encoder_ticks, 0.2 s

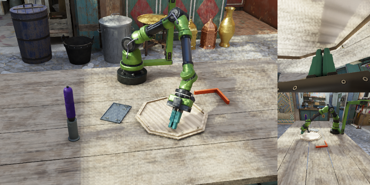R joints -53 52 -43 94 -9 32 61, 525 97 799, 45 -38 -81, 65 76 1, 6. Camera 1481 -205 1527, -86 14 -50, 16 99 1
1443,2641,1556,3120,1948,2407,2737,6

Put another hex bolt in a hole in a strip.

1444,2643,1556,3119,1949,2406,2738,0
